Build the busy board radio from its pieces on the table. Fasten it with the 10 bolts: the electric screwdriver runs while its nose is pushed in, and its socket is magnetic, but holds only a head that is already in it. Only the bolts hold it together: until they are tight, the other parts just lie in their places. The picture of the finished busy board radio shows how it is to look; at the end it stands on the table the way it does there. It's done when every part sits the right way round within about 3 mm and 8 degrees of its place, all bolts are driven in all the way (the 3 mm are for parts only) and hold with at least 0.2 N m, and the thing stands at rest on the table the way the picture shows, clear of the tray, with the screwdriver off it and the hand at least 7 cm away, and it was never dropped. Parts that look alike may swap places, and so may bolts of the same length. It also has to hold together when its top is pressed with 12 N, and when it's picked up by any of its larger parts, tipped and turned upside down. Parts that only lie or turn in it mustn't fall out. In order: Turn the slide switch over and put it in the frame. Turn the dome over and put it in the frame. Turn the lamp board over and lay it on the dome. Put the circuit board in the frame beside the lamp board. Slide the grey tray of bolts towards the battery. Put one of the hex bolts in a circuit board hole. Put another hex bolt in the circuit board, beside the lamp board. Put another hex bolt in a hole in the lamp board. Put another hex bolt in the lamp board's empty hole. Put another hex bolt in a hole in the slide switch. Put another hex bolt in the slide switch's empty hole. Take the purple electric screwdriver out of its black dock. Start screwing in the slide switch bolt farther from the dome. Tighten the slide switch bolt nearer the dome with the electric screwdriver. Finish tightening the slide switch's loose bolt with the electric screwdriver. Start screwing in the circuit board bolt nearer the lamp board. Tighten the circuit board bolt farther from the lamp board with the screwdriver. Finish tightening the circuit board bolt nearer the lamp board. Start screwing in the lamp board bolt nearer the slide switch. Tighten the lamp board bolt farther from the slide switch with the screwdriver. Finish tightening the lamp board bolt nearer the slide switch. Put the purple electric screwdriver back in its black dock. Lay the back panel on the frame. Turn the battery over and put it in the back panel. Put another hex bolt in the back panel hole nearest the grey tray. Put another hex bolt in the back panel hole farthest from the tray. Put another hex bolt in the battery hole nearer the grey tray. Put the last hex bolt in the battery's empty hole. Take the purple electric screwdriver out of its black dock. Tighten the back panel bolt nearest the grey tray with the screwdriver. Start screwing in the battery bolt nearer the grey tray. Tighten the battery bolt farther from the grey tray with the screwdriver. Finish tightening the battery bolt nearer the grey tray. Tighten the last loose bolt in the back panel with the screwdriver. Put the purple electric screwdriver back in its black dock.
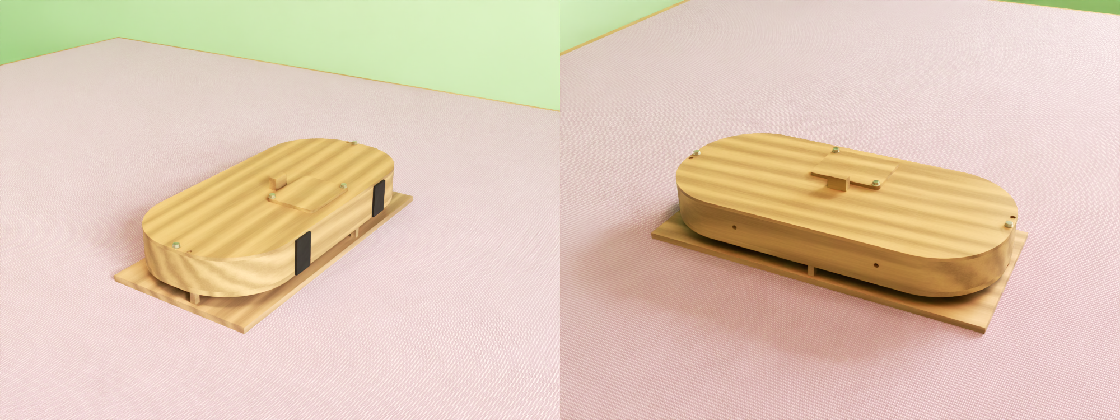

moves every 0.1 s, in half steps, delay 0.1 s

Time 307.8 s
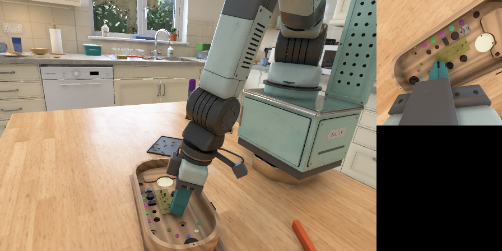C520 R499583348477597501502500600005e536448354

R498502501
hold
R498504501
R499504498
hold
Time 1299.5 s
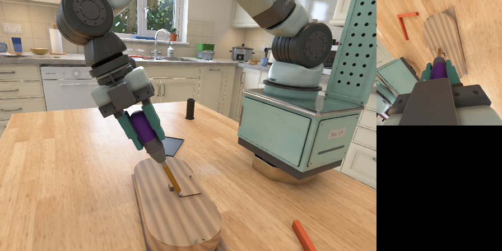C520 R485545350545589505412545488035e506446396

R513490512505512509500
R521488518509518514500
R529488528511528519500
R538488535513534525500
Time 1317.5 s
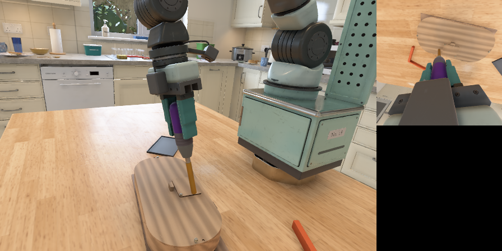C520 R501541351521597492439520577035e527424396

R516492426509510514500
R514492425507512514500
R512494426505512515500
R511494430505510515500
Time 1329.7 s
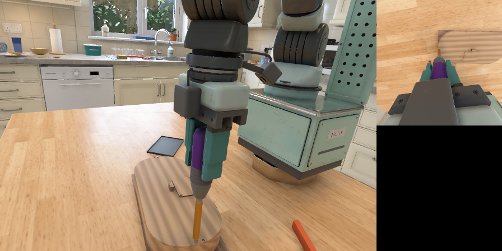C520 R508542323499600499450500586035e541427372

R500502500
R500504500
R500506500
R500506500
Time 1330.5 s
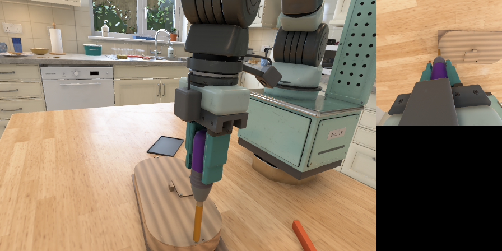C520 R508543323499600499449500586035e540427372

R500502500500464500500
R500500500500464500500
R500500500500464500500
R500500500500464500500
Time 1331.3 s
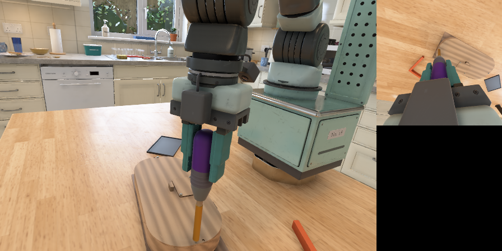C520 R508543323499600499416500553035e537428375

R500500500500464500500
R500500500500466500500
R500500500500464500500
R500502500500462500500
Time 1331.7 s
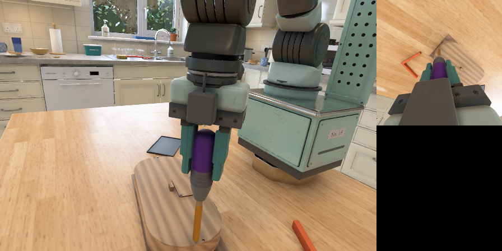C520 R508543323500600499405500530035e534428376

R500500500500460500500
R500500500500460500500
R500500500500472500500
hold
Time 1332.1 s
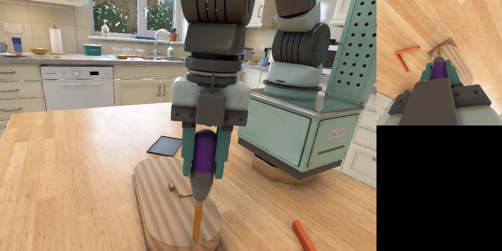C520 R508543323500600499400500502035e532429378

hold
R500502500
hold
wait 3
Re508498493
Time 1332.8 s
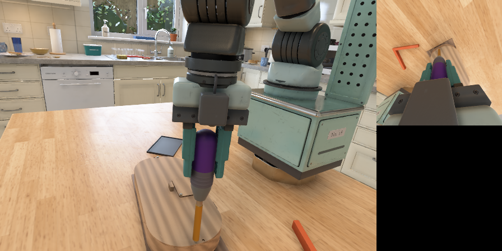C520 R508543323500600499400500497035e532429378

hold
hold
hold
hold
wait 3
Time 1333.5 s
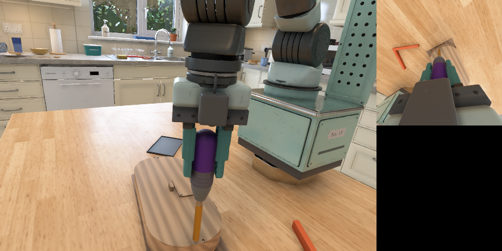C520 R508543323500600499400500497035e533429377

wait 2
R500506500
R500508500
hold
R500506500
R500508500
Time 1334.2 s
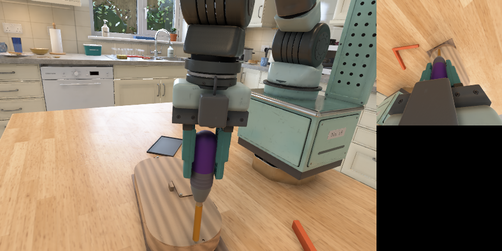C520 R508544323500600499400500497035e532429377

hold
R501506502
R501508502
hold
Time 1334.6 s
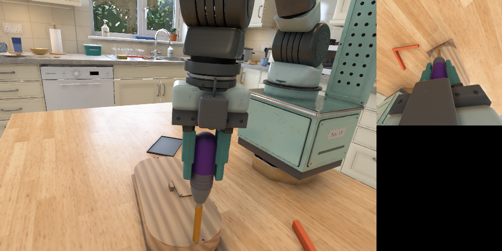C520 R508544323500600499400500497035e532429377

R500508500
R500508500
hold
R501508502
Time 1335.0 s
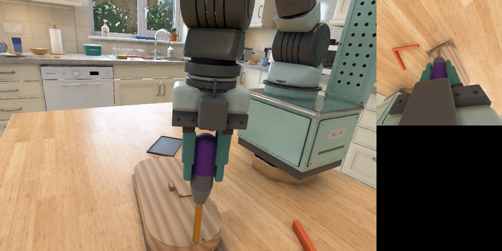C520 R508545323500600499400500497035e532429377

hold
R501510502
hold
hold
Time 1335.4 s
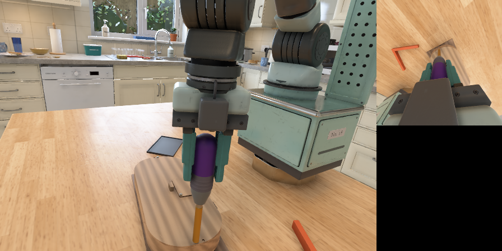C520 R508545323500600499400500497035e532429377

hold
hold
hold
R500510500
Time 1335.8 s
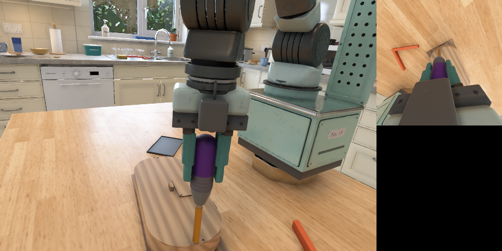C520 R508545323500600499400500497035e532430377

hold
hold
hold
hold
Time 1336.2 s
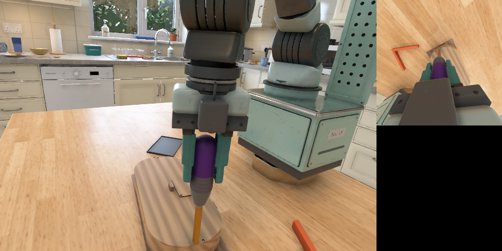C520 R508545323500600499400500497035e532430376

R501510502
hold
hold
hold
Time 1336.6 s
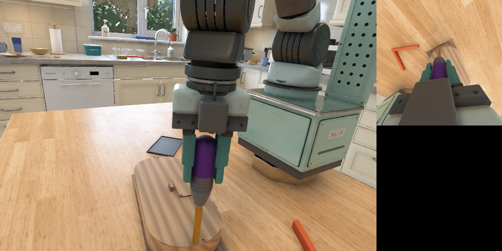C520 R508545323500600499400500497035e532430376

hold
hold
R501510502
hold
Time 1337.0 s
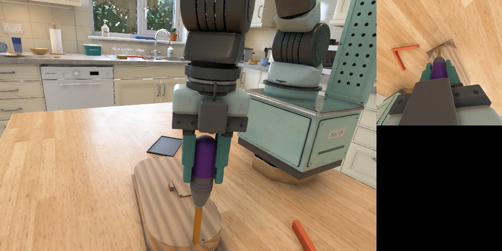C520 R508546323500600499400500497035e532430376

hold
hold
hold
hold
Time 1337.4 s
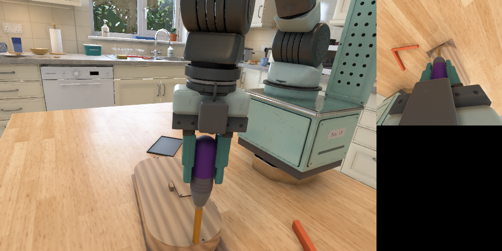C520 R508546323500600499400500497035e532430376

R498510501
hold
R501510502
R501510502
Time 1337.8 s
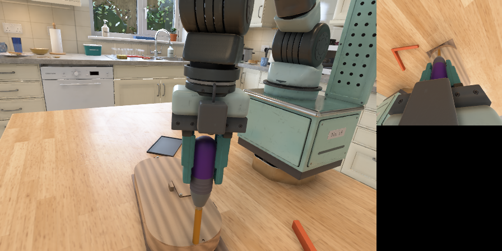C520 R508546323501600499400501497035e532430376

hold
hold
hold
hold
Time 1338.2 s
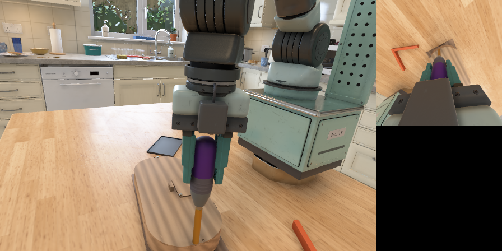C520 R508546323500600499400500497035e532430376

hold
Re505504490
hold
hold
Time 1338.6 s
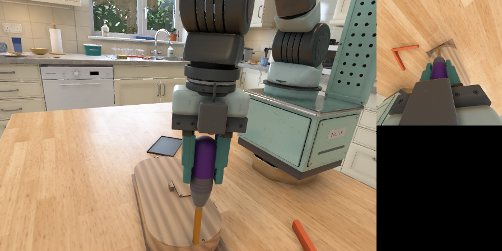C520 R508546323501600499400501497035e532430376

hold
hold
hold
hold
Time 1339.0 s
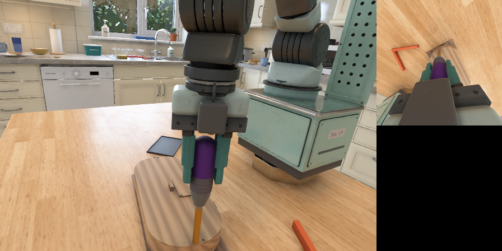C520 R508546323501600499400501497035e533430376

hold
hold
hold
hold
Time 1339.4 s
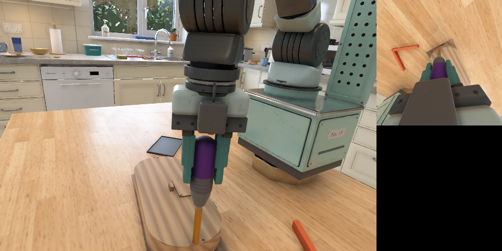C520 R508546323501600499400501497035e533430376

hold
hold
hold
hold
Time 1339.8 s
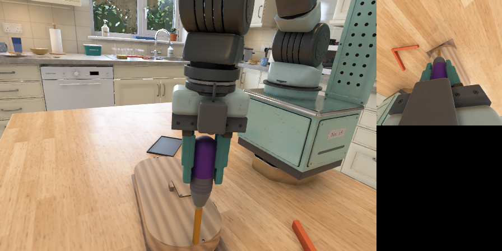C520 R508546323501600499400501497035e533430376

hold
hold
R498506501499500498500
R494504502501500496500
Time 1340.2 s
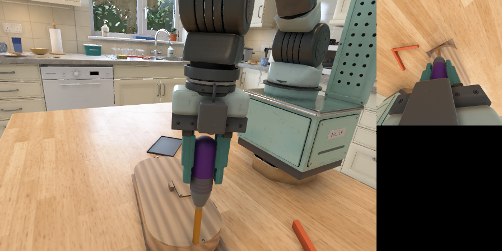C520 R508546323501600499400501497035e533430376

R489504500501500491500
R483506500502502487500
R477506500501502480500
R473508501501500478500
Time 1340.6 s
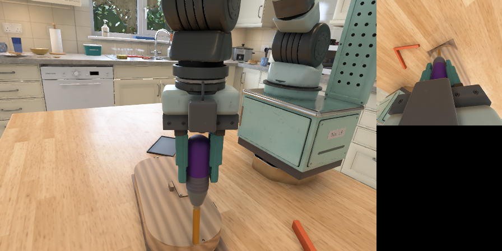C520 R506545322507600499400507497035e528432377

R468508501499500475500
R466508501501500472500
R466510499501502472500
R470510500502500476500
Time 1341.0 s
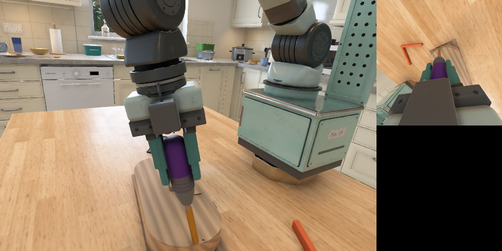C520 R499546322527596500404527497035e517441380

R474508499501500478500
R478504499500500483500
R483502500500500487500
R491498499499500492500
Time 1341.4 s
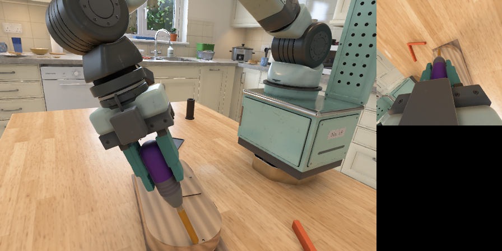C520 R494547322543591500410543497035e509452380

R496498499501500496500
R497494499
R496490499
R496486499
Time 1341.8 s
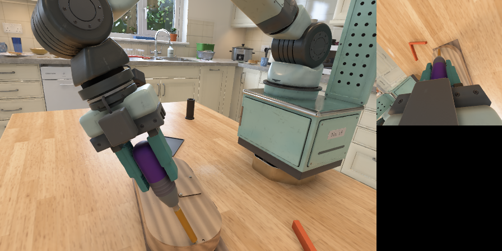C520 R493547322546589500411546497035e507455379

R496490499
R498494501
hold
R500498500
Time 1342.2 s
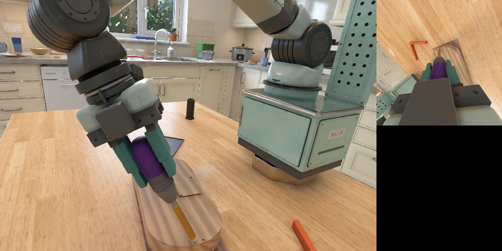C520 R492545322546589500411546497035e508454380

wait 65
R499494503500502500500
R499488504
R496482518501506502500
R493478534503512501500
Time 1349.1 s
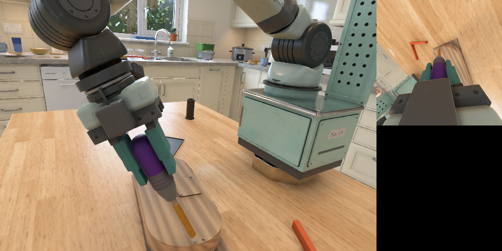C520 R492545323546589500411546498035e508453380

R489478557505520502500
R488478579506528504500
R489482593506534506500
R490486603508536506500
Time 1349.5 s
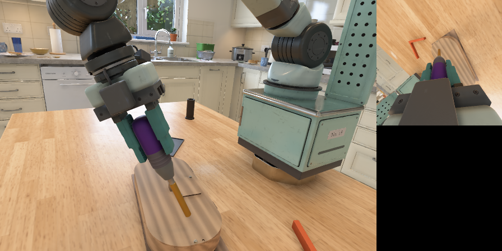C520 R490541333543590496410543511035e510444388

R491488605508538506500
R490488608508538506500
R491488607510538505500
R493488606510538505500
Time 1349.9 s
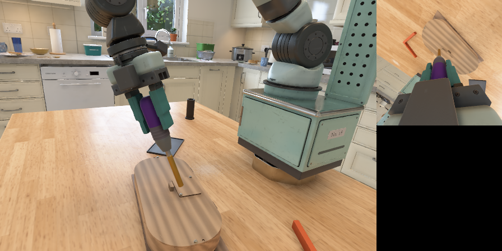C520 R488538355537592490415538537035e515433402

R495488606508536506500
R497488610508536504500
R499490611508536504500
R501492610508538504500
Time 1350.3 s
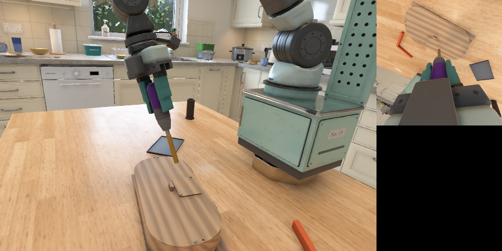C520 R487536377531594487427532561035e522424412

R502492612510538503500
R501490610510536503500
R502488606508536504500
R502488606508538504500
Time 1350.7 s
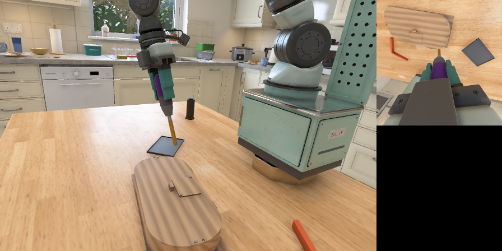C520 R487535400524596485445526580035e528419420

R502488606510538503500
R501490610510538503500
R504490607507536502500
R509490609507536502500
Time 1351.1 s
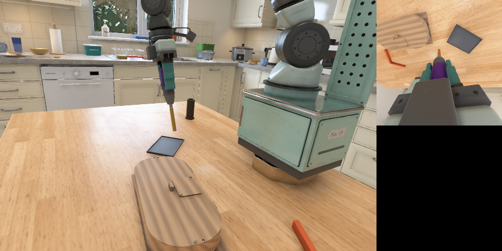C520 R488533422517597485469520593035e533416427

R514490612509538501500
R515488614510538503500
R514488612508538504500
R515488614508538504500
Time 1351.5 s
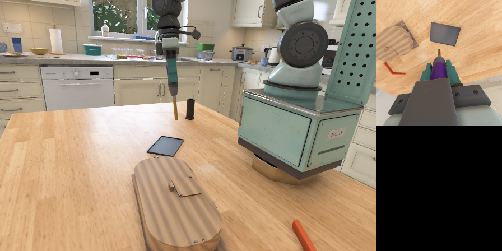C520 R490531445512598486494515599035e537415433

R517490613507540502500
R516492611509538501500
R517492608509538501500
R519492606507538502500
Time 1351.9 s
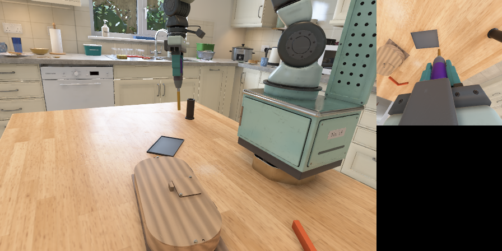C520 R494529468507599489522510597035e538416440

R520492605507540502500
R522490605507540502500
R526490603509540501500
R530488602509540501500
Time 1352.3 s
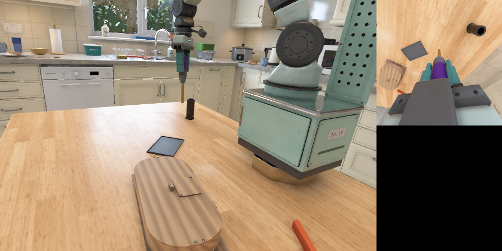C520 R498528490503600492548505588035e538418446

R529488600509540501500
R530488602507540502500
R527496594507536502500
R526504586507532502500
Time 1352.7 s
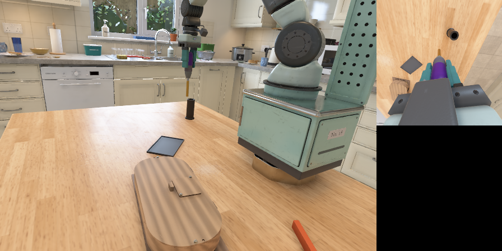C520 R504526511501600497571502570035e537421454

R520510567504526501500
R516512545504518501500
R509514524503510501500
R504514511
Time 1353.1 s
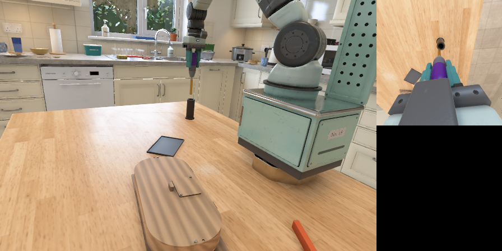C520 R508527526500600501583500555035e535426461

R501508504
hold
hold
hold
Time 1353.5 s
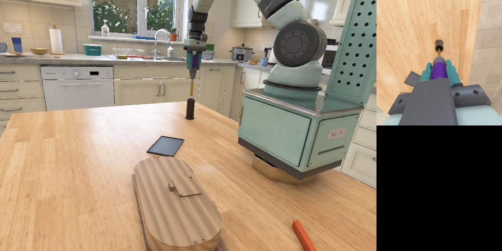C520 R509530527499600501584500554035e535427462

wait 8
R500502500
R501506502
R501516502
R503532501
R502548499
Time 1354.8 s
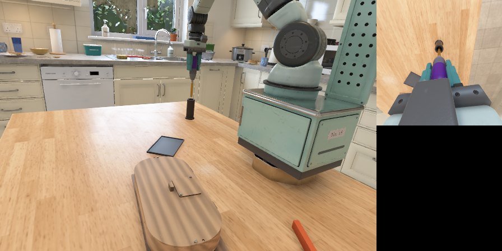C520 R509531527499600501584500554035e535428463

R502560499
R502562499
R502564499
R500552500
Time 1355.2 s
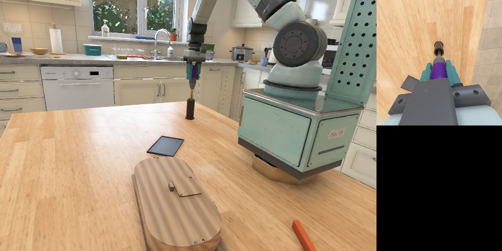C520 R510543527499600501584500554035e532433467

R500536500
R501518502
hold
hold
